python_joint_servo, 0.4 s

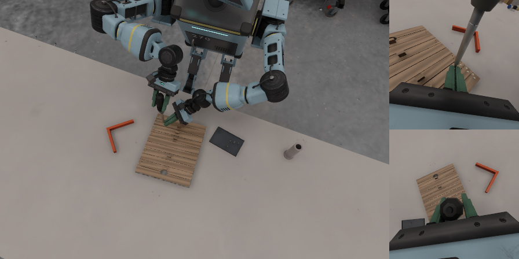R joints 142 27 -98 107 -105 86 -89, 570 -101 999, 54 -10 -84, -18 -98 0, 35. L joints 126 15 -121 103 13 -31 -86, 552 -88 823, 52 -65 -55, -78 -62 0, 2. Torso joints 348. Base. Camera 1010 138 1811, -42 -8 -90, -28 96 5
right.servo_j([2.476, 0.468, -1.715, 1.864, -1.838, 1.493, -1.559])
right.gripper.move(0.035)
left.servo_j([2.193, 0.261, -2.107, 1.805, 0.226, -0.540, -1.506])
left.gripper.move(0.002)
torso.move(0.348)
base.move(0.000, 0.000, 0.000)

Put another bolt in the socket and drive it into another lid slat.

right.servo_j([2.477, 0.468, -1.713, 1.864, -1.836, 1.495, -1.559])
right.gripper.move(0.000)
left.servo_j([2.204, 0.263, -2.107, 1.812, 0.235, -0.540, -1.506])
left.gripper.move(0.000)
